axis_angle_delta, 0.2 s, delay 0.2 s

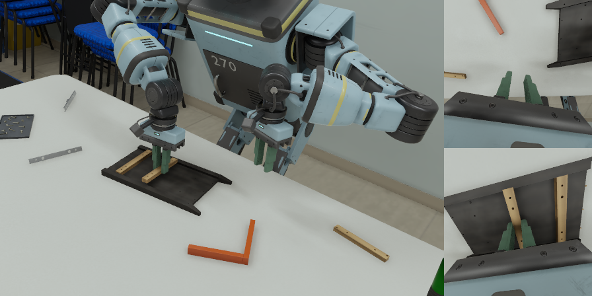R 479 40 792, 5 2 -100, 16 -99 -1, 15. L 392 298 881, 0 0 -100, -26 -97 0, 26. Base. Camera 1223 771 1461, -70 -51 -50, -62 78 8

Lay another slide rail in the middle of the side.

right position: -0.3 0.0 -0.2; gripper: 0.0
left position: 0.0 0.0 0.0
